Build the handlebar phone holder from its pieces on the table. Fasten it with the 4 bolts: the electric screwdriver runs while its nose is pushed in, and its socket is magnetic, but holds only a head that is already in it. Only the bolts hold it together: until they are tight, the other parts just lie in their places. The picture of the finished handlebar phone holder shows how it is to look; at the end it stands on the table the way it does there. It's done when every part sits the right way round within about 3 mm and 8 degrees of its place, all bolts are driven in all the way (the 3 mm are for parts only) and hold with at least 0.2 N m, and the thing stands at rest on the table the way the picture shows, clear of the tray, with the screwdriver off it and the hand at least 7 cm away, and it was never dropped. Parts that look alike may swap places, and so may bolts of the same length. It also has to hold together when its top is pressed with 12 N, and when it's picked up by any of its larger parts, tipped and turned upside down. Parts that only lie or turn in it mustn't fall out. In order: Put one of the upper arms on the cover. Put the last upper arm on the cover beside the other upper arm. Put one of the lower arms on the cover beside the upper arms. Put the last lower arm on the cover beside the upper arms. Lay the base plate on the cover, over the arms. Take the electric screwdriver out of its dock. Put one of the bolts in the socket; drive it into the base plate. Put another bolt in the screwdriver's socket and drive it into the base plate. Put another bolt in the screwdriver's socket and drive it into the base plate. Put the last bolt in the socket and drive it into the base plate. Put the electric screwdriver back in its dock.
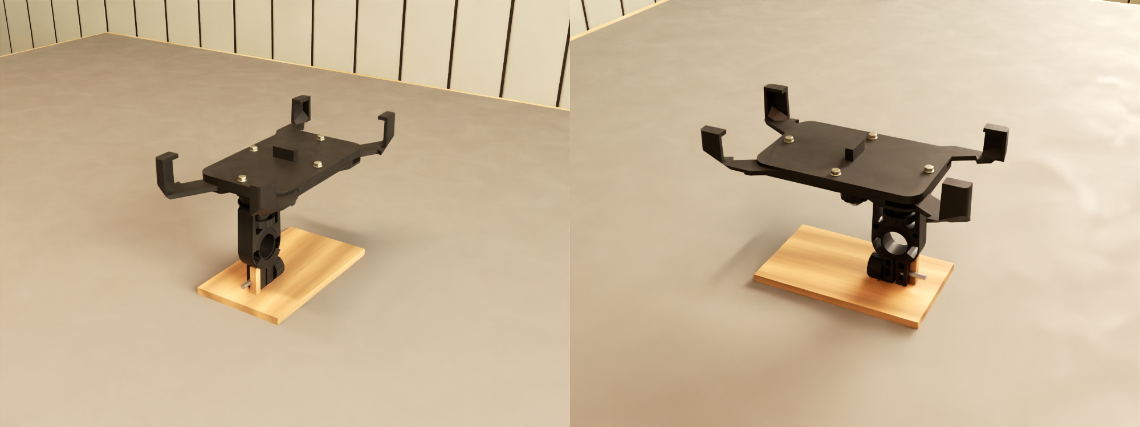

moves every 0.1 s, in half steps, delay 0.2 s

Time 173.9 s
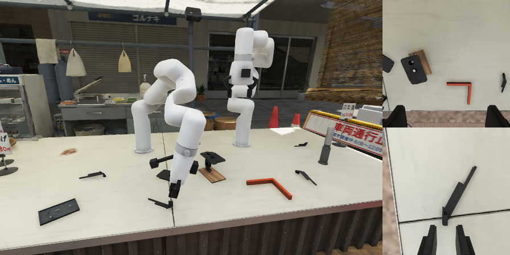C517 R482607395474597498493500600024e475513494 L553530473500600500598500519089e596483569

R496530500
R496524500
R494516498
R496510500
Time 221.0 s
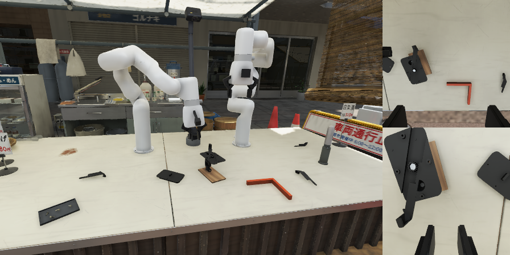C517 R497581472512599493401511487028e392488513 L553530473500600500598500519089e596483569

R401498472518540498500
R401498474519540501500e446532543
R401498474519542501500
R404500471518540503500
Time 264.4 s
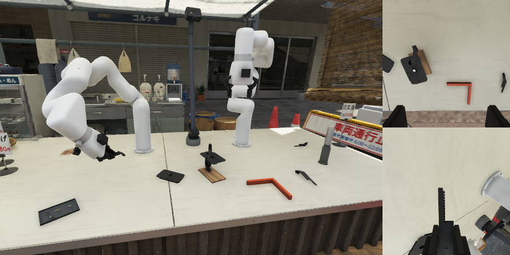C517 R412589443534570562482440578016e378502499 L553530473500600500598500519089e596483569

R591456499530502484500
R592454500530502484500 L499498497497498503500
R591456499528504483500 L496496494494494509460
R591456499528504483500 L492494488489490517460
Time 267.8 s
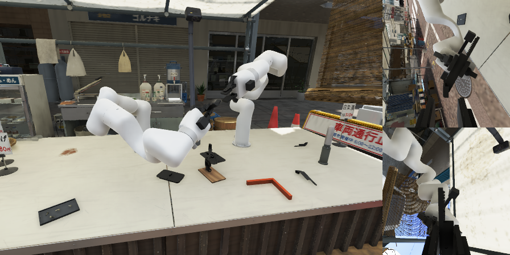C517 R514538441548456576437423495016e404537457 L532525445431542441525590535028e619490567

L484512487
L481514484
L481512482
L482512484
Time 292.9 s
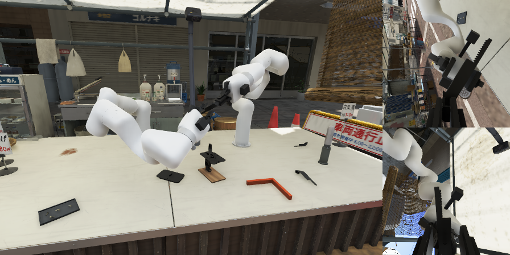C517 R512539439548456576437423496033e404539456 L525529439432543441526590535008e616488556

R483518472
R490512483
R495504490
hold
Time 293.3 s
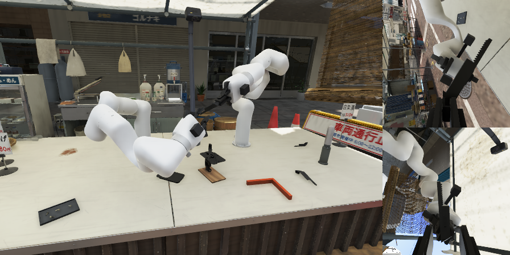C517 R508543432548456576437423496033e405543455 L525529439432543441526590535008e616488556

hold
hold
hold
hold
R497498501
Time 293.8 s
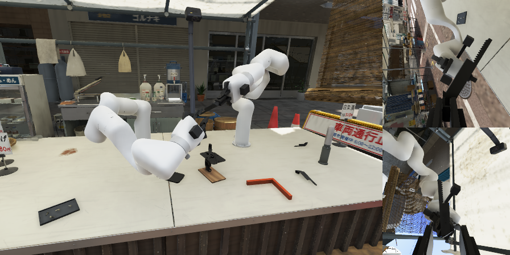C517 R508543431548456576437423496033e405543455 L525529439432543441526590535008e616488556

R489492500493504495500
R479480498485508490500
R468466498476514484500
R460458504468516479500
R449450504457520472500e451468526
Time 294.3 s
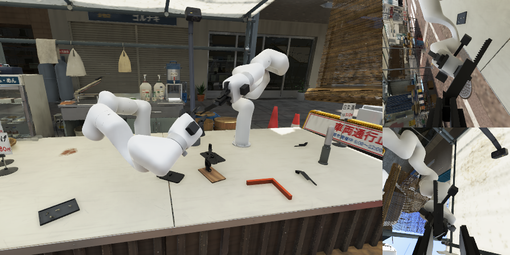C517 R504539431549460577432427506033e402540456 L525529439432543441526590535008e617488556

R442448510447522471500
R438446514440524468500
R434442521430522466500e436450552
R433450527421520467500
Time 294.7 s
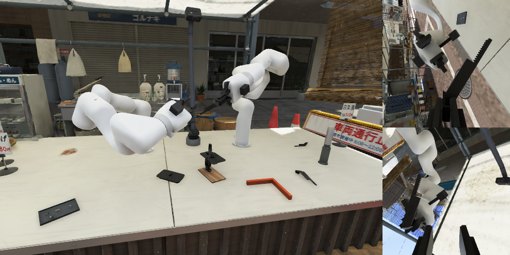C517 R492528433556478580422453541033e390531464 L525529439431543441526590535008e617488556

R432456531413518466500
R437466535408512470500
R445480536406506476500e456440590
R448486533400500482500
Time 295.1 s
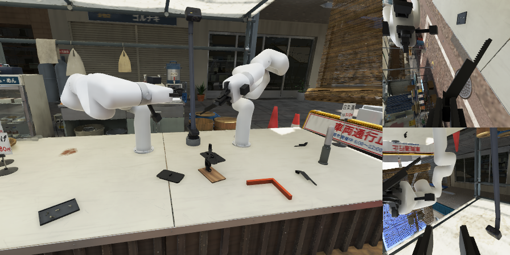C517 R478519440564512576423506564033e377521478 L525529439431543441526590535008e617488556

R453504531399492490500e477440601
R457514526402486498500e489438603
R459524516407478506500e503442600
R461532511412470515500e514446596
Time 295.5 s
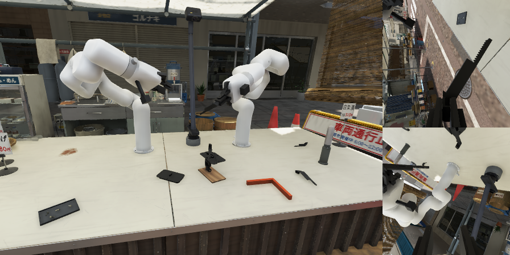C517 R468519446565554553424553538033e372508500 L525529439431543441526590535008e617488556

R459538505420464522500e525450589
R458542498431462529500e532456582
R459544495444460532500e537462569
R461542491452460535500e540466561
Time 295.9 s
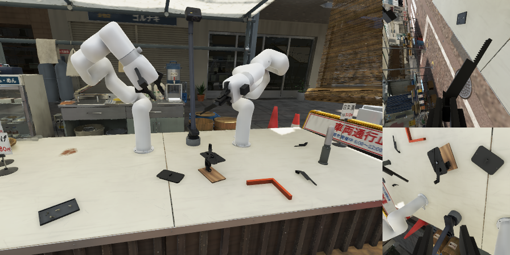C517 R459527447545586525414549486033e376498519 L525529439431543441526590535008e617488556

R461540491463462535500e540472550
R463534490470464533500e540476541
R467532491479468531500e537480532
R472524493485474526500e532484523
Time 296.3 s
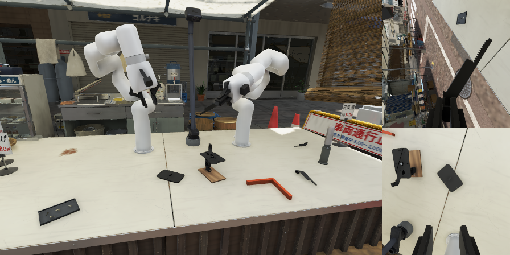C517 R451535445518598506415518450033e384492530 L525529439431543441526590535008e617488556

R476520495489478522500e525488518
R483514495494484515500
R491508496497492507500
R498504499499496504500e507496503
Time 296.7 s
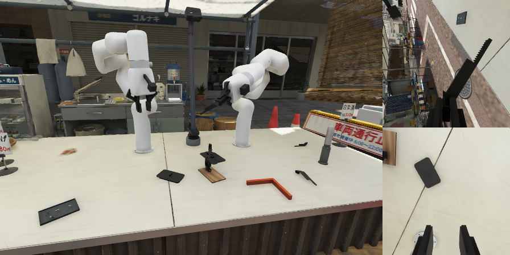C517 R446540444502600500423502436033e389489533 L525529439432543441526590535008e617488556

hold
hold
hold
hold
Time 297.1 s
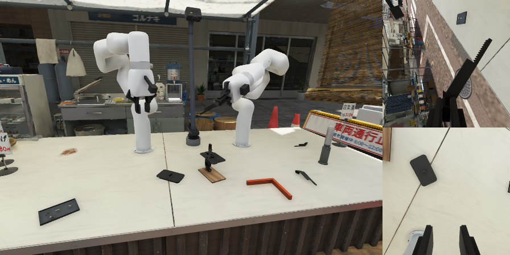C517 R446540444500600500424500435033e390489534 L525529439432543441526590535008e617488556

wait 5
L500502500501500498500
L499510497504502495500
L500520496509504488500
L498538493514506482500
L497554490521510474500
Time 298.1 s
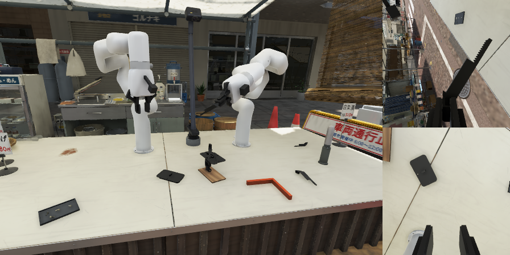C517 R446540444500600500424500435033e390489534 L525531439433547443530588538008e613486557

L498574488529514464500
L500586485536516458500
L501596486539520455500
L505596483541520456500
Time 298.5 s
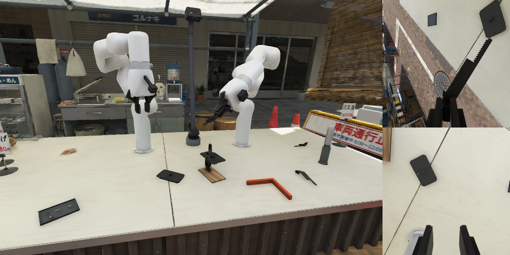C517 R446540444500600500424500435033e390489534 L524546436443572461553569549008e596482554

L502596484543522457500
L500594485542524459500
L499590487541522462500
L498582488538520468500
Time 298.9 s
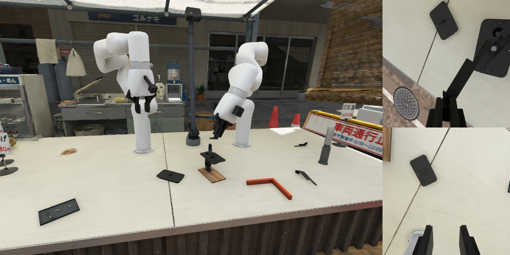C517 R446540444500600500424500435033e390489534 L524566433465594493578533554008e570485538

L497570492531516476500
L500560494524512482500
L500546496515508489500
L499534497509504495500
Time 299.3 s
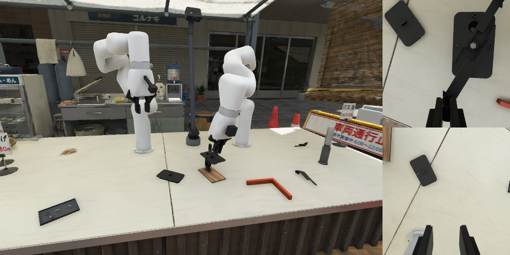C517 R446540444500600500424500435033e390489534 L524581431485597519587504548008e555497521

L501524498
L500520500
L499516502
L500512500
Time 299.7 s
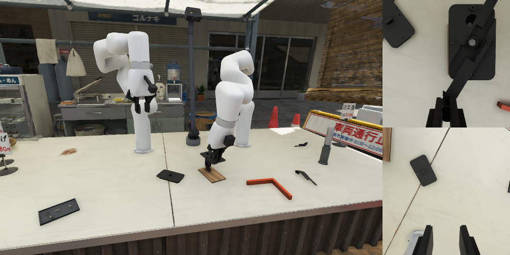C517 R446540444500600500424500435033e390489534 L524587430488597523588500547008e553501517

L500508500
L500506500
hold
hold
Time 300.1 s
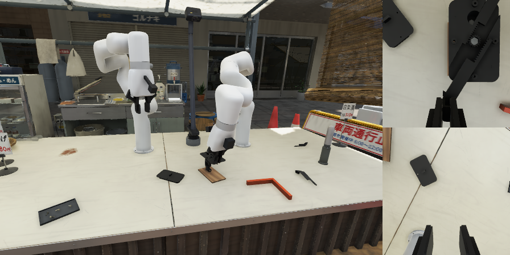C517 R446540444500600500424500435033e390489534 L524589430487597523588501547008e553501517

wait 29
L500502500
hold
L500506500501498498500
L500506500501496498500
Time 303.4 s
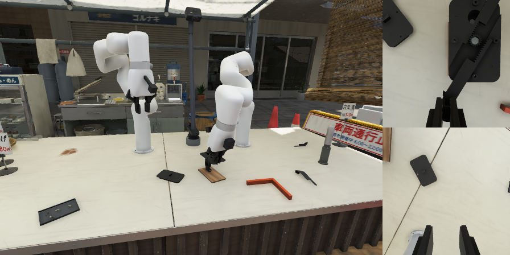C517 R446540444500600500424500435033e390489534 L524590430487597522588501547008e552501517

L500506500
L500504500500498500500
L499504502
L497504501500498500500
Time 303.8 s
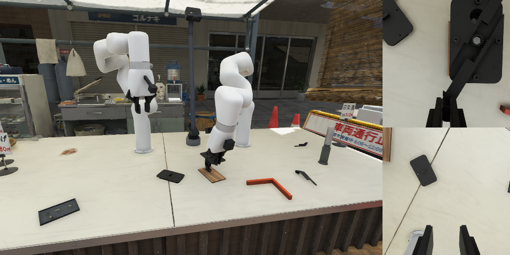C517 R446540444500600500424500435033e390489534 L524591430488597522587500549008e552502517

L496502500
hold
L497502501
L498504499498500499500
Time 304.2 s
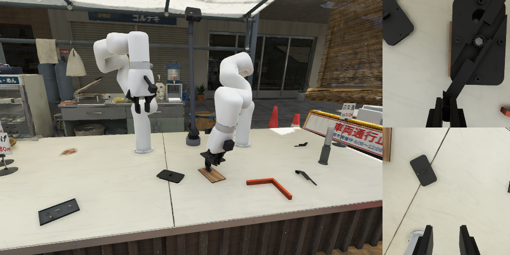C517 R446540444500600500424500435033e390489534 L524591430488597522587500549008e552502517

hold
L500502500
L502502501498498499500
L503502499
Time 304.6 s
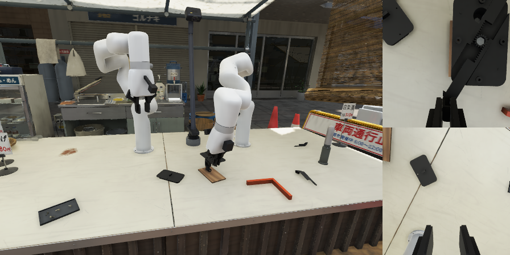C517 R446540444500600500424500435033e390489534 L523592430488597522587500549008e552502517

L503502499
L504500500498498499500
L504500500
L503500499
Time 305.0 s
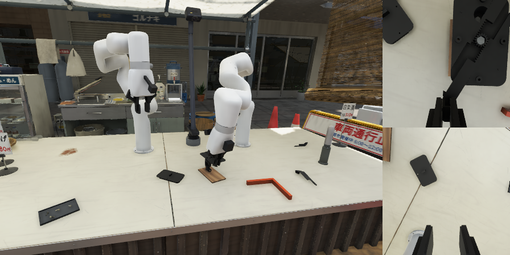C517 R446540444500600500424500435033e390489534 L524592430488597521586500550008e552501518

hold
L502502501498500499500e492502503
hold
L500502500
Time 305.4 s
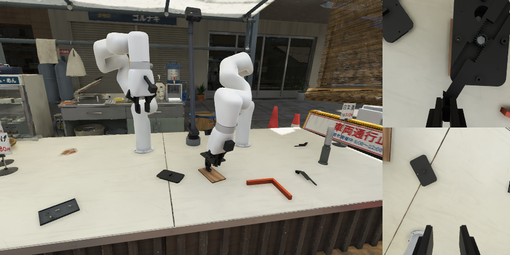C517 R446540444500600500424500435033e390489534 L524592430488597520586500551008e551501518

L500502500499502497500
hold
L500502500
L500502500
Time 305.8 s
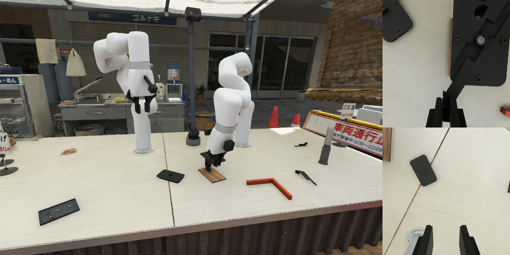C517 R446540444500600500424500435033e390489534 L524592430489597520586500551008e551501519

hold
hold
hold
hold
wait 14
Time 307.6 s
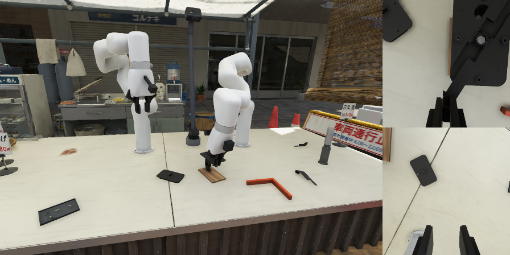C517 R446540444500600500424500435033e390489534 L524593430489597520586499550008e551501519

hold
L503500499
L503500499500498500500
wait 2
L502500501498500499500
hold
L500502500
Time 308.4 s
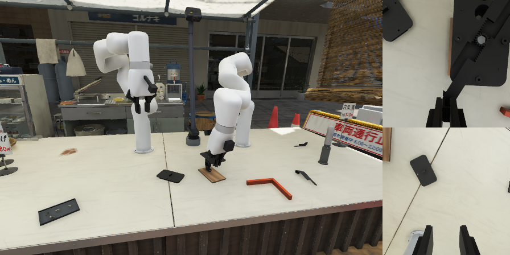C517 R446540444500600500424500435033e390489534 L524593430489597520586500551008e551501519

L500502500498502499500
L498502499
hold
hold
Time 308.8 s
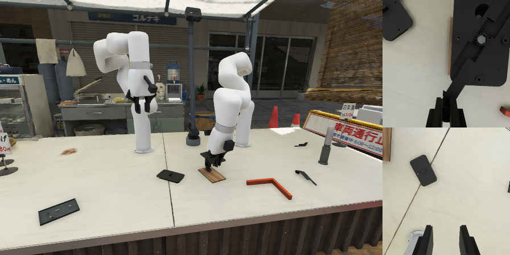C517 R446540444500600500424500435033e390489534 L524593430489598519586500551008e551501519

hold
hold
hold
hold
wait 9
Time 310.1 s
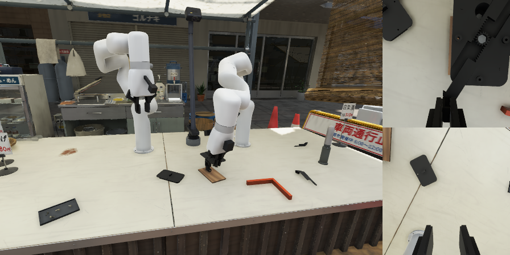C517 R446540444500600500424500435033e390489534 L524593430489598518586500551008e551501519

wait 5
L500500500500500500514
L500500500500500500512
hold
hold
hold
hold
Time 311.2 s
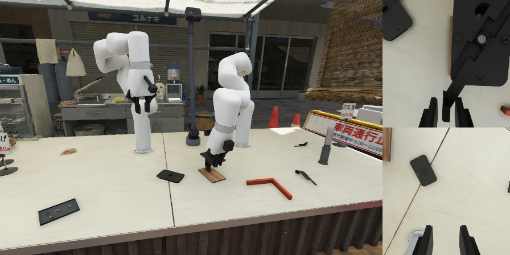C517 R446540444500600500424500435033e390489534 L524593430489598518586500551022e551501519

hold
hold
hold
hold
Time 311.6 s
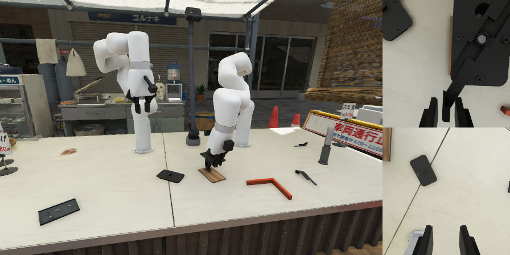C517 R446540444500600500424500435033e390489534 L524593430489598518586500551021e551501519

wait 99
L500498500
L500492500
L500482500
L503470499500498500500
L510464502501494496507
L521460502502486494500
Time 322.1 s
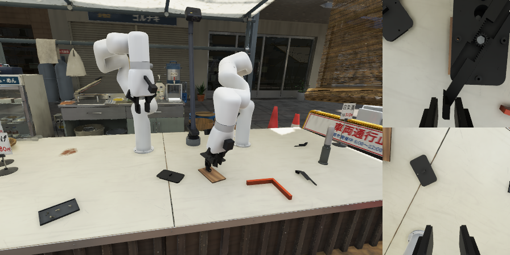C517 R446540444500600500424500435033e390489534 L524590430489598518586500551021e552500520

L532466506504476491500
L550472509504464484500
L563484514505454481500
L574490514507446477500e501492513
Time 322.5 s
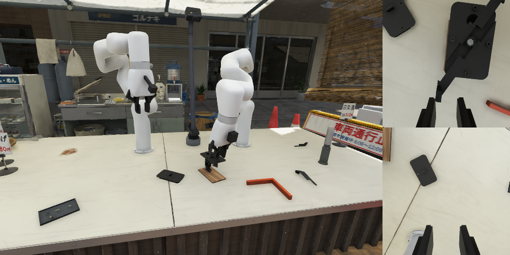C517 R446540444500600500424500435033e390489534 L530583431492598518578495562027e554497522

L584494516506440474500
L583496518504440474500
L582494515502440473500
L584496516502438473500e497498507
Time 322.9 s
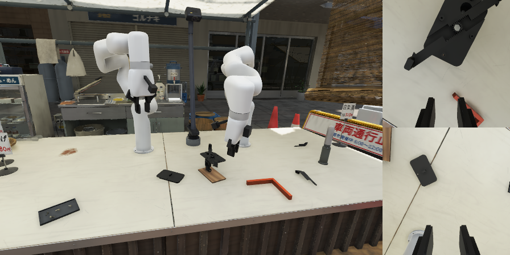C517 R446540444500600500424500435033e390489534 L545581435500598521546481587028e555495525

L582498515500440472500
L584498516498440471500
L584500516497440471500e491502505
L581504517496442473500
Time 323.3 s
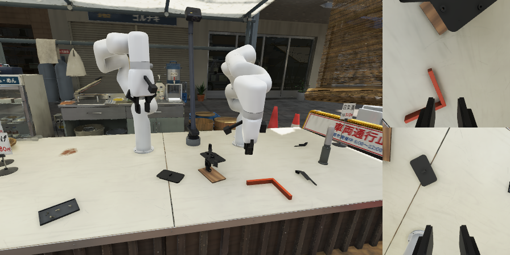C517 R446540444500600500424500435033e390489534 L563580437509597523500477597028e555494527

L581508517494442472500
L584514516493442469500e479514494
L582520515493442469500
L580524514490444470500
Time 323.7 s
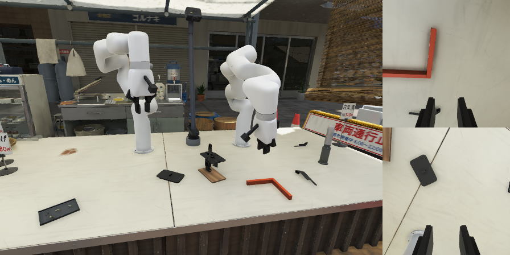C517 R446540444500600500424500435033e390489534 L581581441518595526454485587027e552495527

L585524514486444469500e472526485
L581528517486446471500
L580528516484446470500
L584526516485444468500e472540474
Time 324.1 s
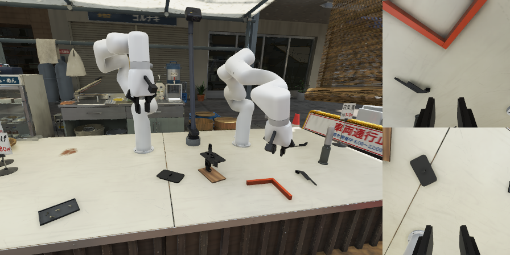C517 R446540444500600500424500435033e390489534 L598586444528592529421505561028e547501523

L578528516485448468500
L578526514482448469500
L574522514481454471500
L558520510484462476500e484540476
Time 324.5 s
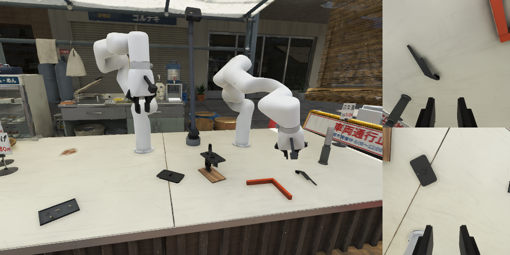C517 R446540444500600500424500435033e390489534 L615592448536588531407530523028e542509517

L542516508490474483500
L531510508492482488500
L514506503496492494500
hold
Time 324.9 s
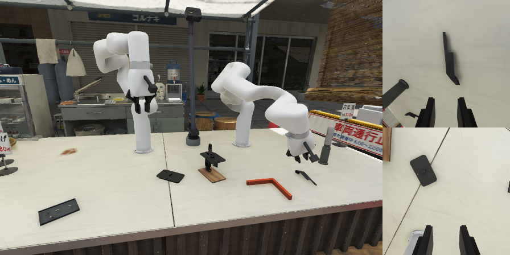C517 R446540444500600500424500435033e390489534 L627596450541585533411545496028e540516513

L501500498
L498500499500500500500
hold
L500500500
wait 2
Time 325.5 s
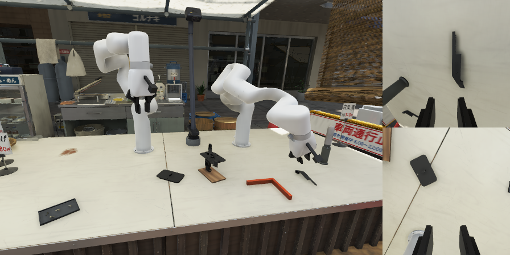C517 R446540444500600500424500435033e390489534 L628596450542585533412546493028e540516512

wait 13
L501504498
L501510496
L504522495
L507532494
L509542493501498498500
L508550490
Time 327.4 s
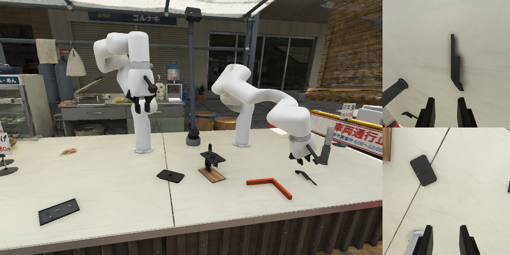C517 R446540444500600500424500435033e390489534 L629599449542585533412546493027e541518510

L509550493
L511544494498500499500e503524482
L510538497
L509532504
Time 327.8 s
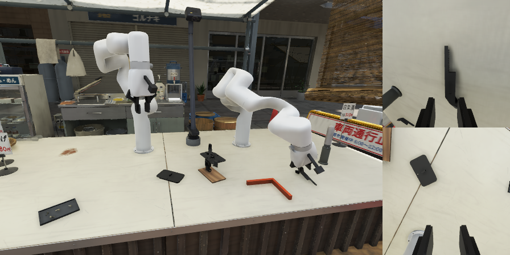C517 R446540444500600500424500435033e390489534 L631609448542584534412547492028e542523505

L509520504
L507516505
L503508503
L503504503
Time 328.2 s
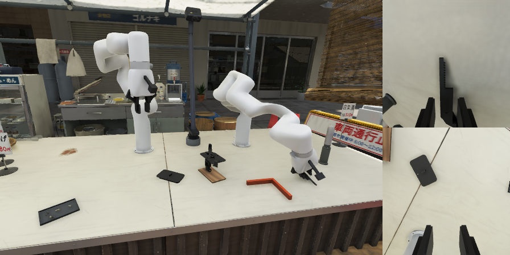C517 R446540444500600500424500435033e390489534 L632615448542584533412547492028e542525504

hold
L500502500500500500473
hold
hold
hold
